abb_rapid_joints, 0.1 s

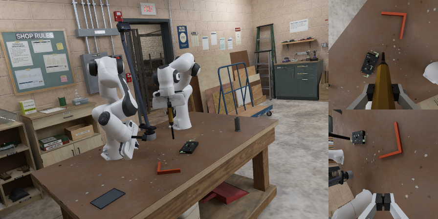R joints 0 9 -28 130 35 75 -75, 480 -473 196, -14 63 -76, 40 -66 -63, 3. L joints 11 38 56 85 -32 75 28, 474 -184 314, 0 1 -100, -67 -74 -1, 28. Camera 1510 -1163 643, -73 66 -21, 69 72 -13
T_ROB_R: MoveAbsJ [0.4,9.0,-27.9,130.5,34.9,74.9,-75.0], vmax, fine, tool0;
T_ROB_R: g_MoveTo 3.3;
T_ROB_L: MoveAbsJ [11.4,37.6,55.8,84.6,-31.7,74.8,28.2], vmax, fine, tool0;
T_ROB_L: g_MoveTo 27.9;

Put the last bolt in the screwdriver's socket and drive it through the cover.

T_ROB_R: MoveAbsJ [1.5,10.2,-26.7,130.5,40.2,80.0,-59.0], vmax, fine, tool0;
T_ROB_R: g_MoveTo 5.7;
T_ROB_L: MoveAbsJ [10.8,37.9,56.4,85.0,-32.2,74.3,28.5], vmax, fine, tool0;
T_ROB_L: g_MoveTo 0.1;
